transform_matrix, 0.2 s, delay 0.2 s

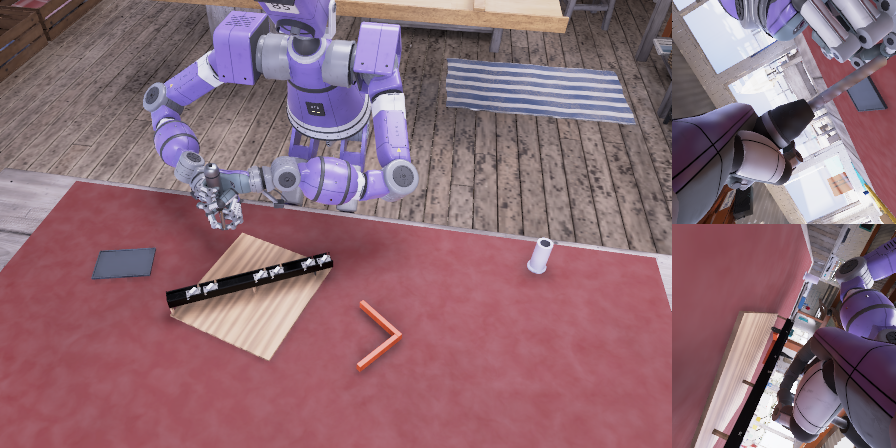R 490 -133 80, 93 26 -25, -26 96 0, 0, tips 18 39 107, 19 51 108, 7 45 64, -10 42 58. L 553 -158 214, 87 -47 -13, 47 88 -5, 0, tips 36 -63 103, 20 -36 70, 6 -35 69, -9 -32 63. Base. Camera 1408 366 1082, -70 -16 -70, -21 98 -1
right matrix: -0.244 -0.265 0.933 0.490 -0.069 0.964 0.256 -0.133 -0.967 -0.002 -0.254 0.080; gripper: 0.000; thumb: 0.018 0.039 0.107; index: 0.019 0.051 0.108; middle: 0.007 0.045 0.064; ring: -0.010 0.042 0.058
left matrix: -0.141 0.465 0.874 0.553 0.019 0.884 -0.467 -0.158 -0.990 -0.049 -0.134 0.214; gripper: 0.000; thumb: 0.036 -0.063 0.103; index: 0.020 -0.036 0.070; middle: 0.006 -0.035 0.069; ring: -0.009 -0.032 0.063
base: 0.000 0.000 0.000

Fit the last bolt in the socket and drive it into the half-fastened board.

right matrix: -0.245 -0.265 0.933 0.490 -0.069 0.964 0.256 -0.133 -0.967 -0.001 -0.254 0.081; thumb: 0.019 0.044 0.103; index: 0.020 0.048 0.106; ring: -0.010 0.041 0.058
left matrix: -0.149 0.463 0.874 0.553 0.019 0.885 -0.466 -0.157 -0.989 -0.053 -0.140 0.217; thumb: 0.034 -0.066 0.102; index: 0.022 -0.044 0.057; middle: 0.005 -0.043 0.058; ring: -0.011 -0.044 0.054
